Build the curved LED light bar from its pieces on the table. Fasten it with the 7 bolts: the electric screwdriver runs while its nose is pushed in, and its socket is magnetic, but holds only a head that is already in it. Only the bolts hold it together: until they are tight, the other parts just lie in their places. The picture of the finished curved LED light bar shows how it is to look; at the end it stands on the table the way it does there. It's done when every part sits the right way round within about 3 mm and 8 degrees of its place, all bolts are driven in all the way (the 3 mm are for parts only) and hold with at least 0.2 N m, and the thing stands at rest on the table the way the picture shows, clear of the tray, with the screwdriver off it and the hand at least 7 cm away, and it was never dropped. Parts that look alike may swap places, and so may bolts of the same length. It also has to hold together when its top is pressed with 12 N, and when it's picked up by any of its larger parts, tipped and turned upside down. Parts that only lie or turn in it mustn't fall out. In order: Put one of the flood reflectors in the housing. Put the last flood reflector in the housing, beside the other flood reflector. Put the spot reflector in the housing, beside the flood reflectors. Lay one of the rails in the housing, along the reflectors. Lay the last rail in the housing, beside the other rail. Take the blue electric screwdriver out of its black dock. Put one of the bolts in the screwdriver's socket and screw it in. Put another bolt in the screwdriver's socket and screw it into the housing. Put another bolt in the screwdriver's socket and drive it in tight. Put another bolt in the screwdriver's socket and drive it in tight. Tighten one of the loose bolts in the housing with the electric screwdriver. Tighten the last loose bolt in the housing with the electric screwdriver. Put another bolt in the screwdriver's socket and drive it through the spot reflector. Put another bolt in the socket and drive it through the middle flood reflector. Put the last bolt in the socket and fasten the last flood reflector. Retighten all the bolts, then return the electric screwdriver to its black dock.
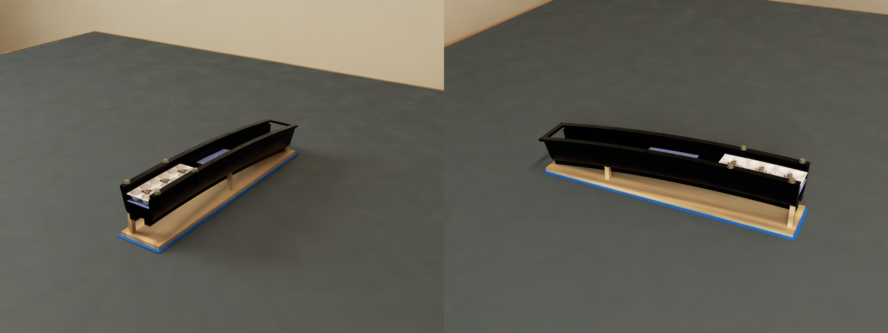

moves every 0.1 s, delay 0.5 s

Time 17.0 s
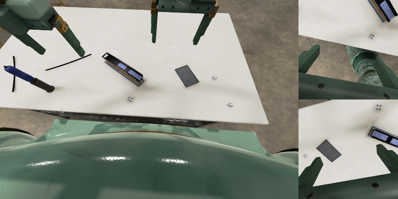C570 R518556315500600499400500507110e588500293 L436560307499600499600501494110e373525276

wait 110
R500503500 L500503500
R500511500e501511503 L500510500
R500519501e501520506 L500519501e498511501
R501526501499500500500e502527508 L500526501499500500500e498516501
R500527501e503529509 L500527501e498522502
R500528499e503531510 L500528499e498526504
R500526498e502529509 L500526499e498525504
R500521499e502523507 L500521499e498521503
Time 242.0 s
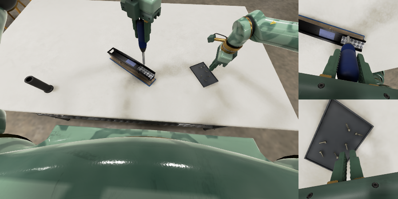C570 R585616338499600500538500593008e620539278 L494571336499600499584501445032e426522310

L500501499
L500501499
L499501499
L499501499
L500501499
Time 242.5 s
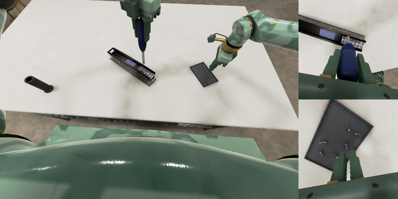C570 R585616338499600500538500593008e620539278 L494570336499600499584501445032e426522310

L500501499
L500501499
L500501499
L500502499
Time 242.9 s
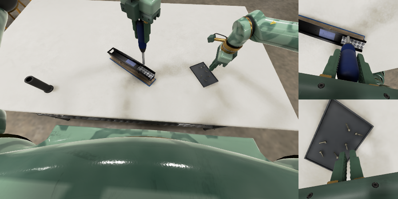C570 R585616338499600500538500593008e620539278 L494572336499600499584501445032e426523310

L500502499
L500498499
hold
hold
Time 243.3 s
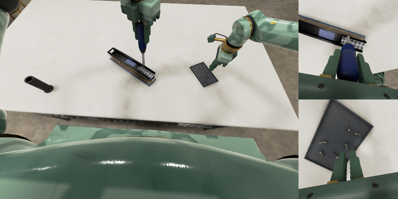C570 R585616338499600500538500593008e620539278 L494573336499600499584501445032e426523310

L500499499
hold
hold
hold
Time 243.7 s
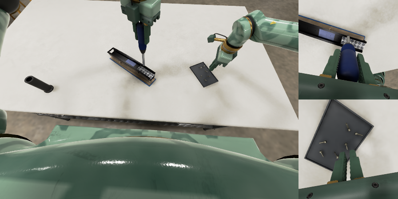C570 R585616338499600500538501593008e620539278 L494573336499600499584501445032e426523310

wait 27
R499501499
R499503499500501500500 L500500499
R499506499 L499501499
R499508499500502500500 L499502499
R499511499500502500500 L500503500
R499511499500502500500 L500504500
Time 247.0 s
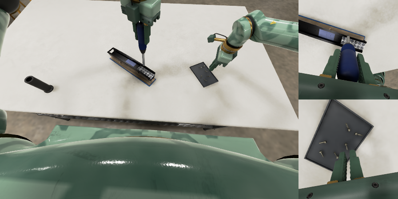C570 R585616338499600500538500593008e620539278 L494573336499600499584501445032e426523310

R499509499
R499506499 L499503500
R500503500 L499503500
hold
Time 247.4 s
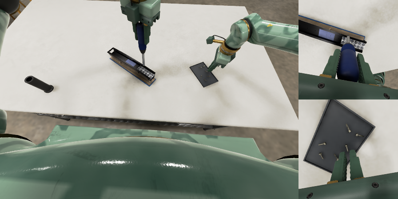C570 R585619338499600500540501592008e619541278 L494573336499600500584501445032e426524311

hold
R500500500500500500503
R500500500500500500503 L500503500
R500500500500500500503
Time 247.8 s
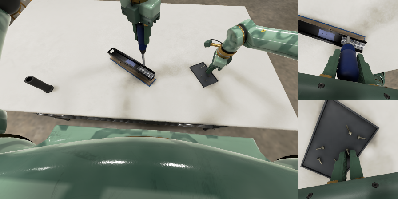C570 R585623338499600500541501591008e618543279 L494573337499600499584501445032e426524311

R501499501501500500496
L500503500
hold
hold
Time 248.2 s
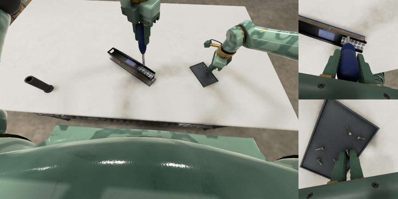C570 R585623338499600499541501591011e618543279 L494573337499600499584501445032e426524311

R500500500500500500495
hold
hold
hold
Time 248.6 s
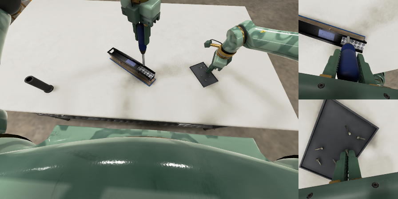C570 R585623338499600500541500591004e619543279 L494574337499600499584501445032e426524311

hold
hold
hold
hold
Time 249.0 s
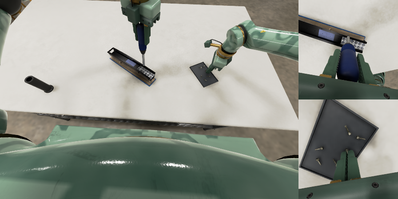C570 R585623338499600500541500591002e619543279 L494574337499600499584501445032e426524311

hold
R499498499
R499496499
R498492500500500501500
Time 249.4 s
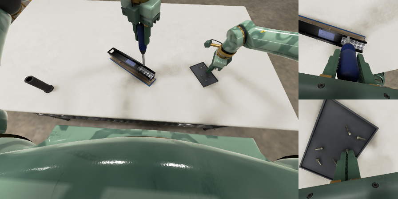C570 R585623338499600500541500591002e619543279 L494574337499600499584501445032e426524311

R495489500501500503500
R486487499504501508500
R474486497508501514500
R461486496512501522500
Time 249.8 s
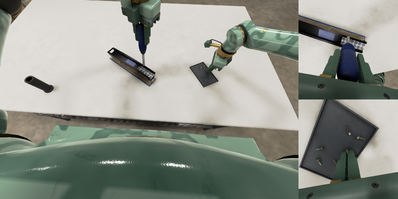C570 R585622338499600500541500591002e619542278 L494574337499600499584501445032e426524311

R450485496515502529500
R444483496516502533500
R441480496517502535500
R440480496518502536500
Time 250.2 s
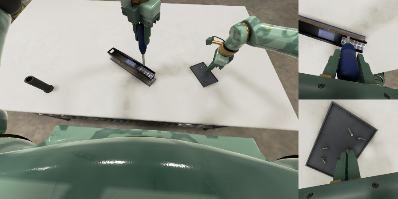C570 R581618338491600504542500591002e622542275 L494574337499600499584501445032e426524311

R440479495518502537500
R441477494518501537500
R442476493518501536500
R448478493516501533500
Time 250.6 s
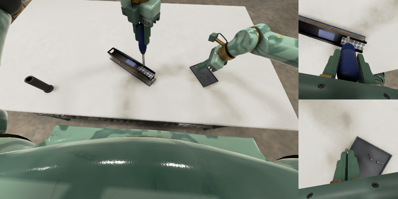C570 R560611336454585525544498590002e627549265 L494574337498600499584501445032e426524311

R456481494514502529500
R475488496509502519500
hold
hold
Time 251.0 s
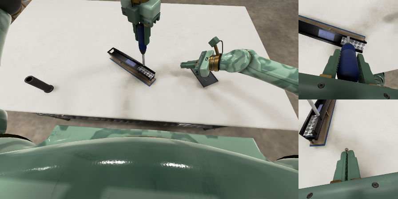C570 R535602334420544542547499589002e626564259 L494574337499600499584501445032e426524311

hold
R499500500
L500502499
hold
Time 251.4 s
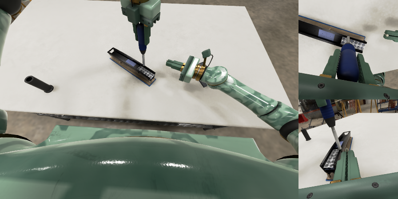C570 R521596332412508548548501588002e616585251 L494574337499600499584501445032e426524311

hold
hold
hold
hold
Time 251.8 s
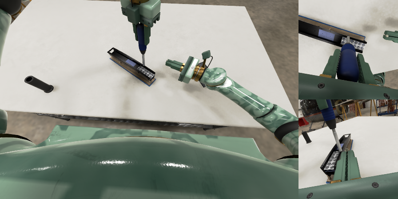C570 R521596332412508548548501588002e616585251 L494574337498600499584501445032e426524311

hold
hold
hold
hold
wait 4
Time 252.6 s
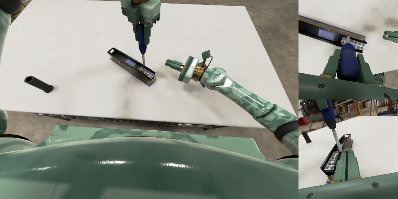C570 R521596332412508548548501588002e616585251 L494574336498600500584501445032e426524311

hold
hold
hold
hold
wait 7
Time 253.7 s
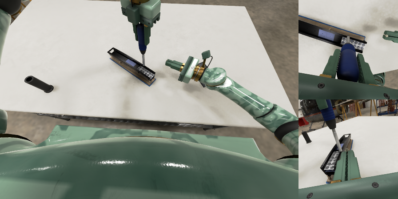C570 R521596332412508548548501588002e616585251 L494574336498600500584501445032e426524311

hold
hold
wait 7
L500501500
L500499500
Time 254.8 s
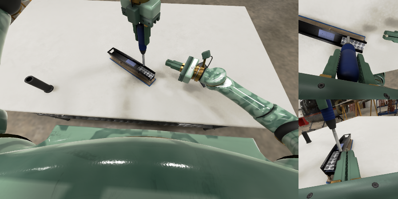C570 R521596332412508548548501588002e616585251 L494574336498600500584501445032e426524311

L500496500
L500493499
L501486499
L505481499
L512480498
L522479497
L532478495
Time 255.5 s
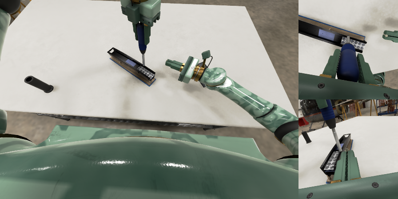C570 R521596332412508548548501588002e616585251 L494573336499600499584501445032e426523310

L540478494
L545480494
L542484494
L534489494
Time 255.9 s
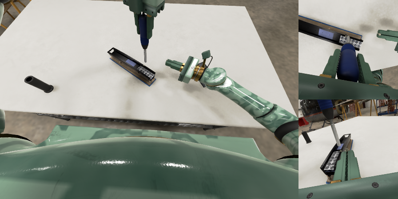C570 R521596332412508548548501588002e616585251 L499565336499600499584501445032e432517310

L522494495
L510497497
hold
hold
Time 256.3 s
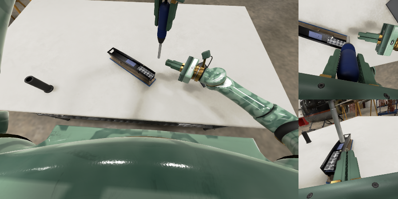C570 R520596332413508548548501588002e616585251 L518557333498600499584501445032e449511308

L500499500
hold
hold
hold
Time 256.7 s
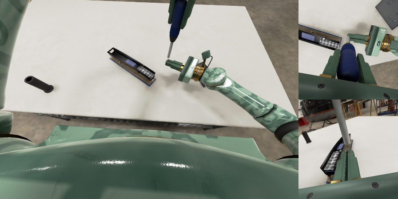C570 R521596332412508548548501588002e616585251 L522556333499600499584501445032e455510307

hold
hold
hold
hold
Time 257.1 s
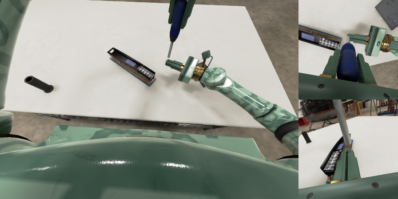C570 R521596332412508548548501588002e616585251 L522556333499600499584501445032e455510307

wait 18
L499499498
L497501496
L496502496
L497503497
L499503498
L500504498
L500503499
L499502500
L499502500
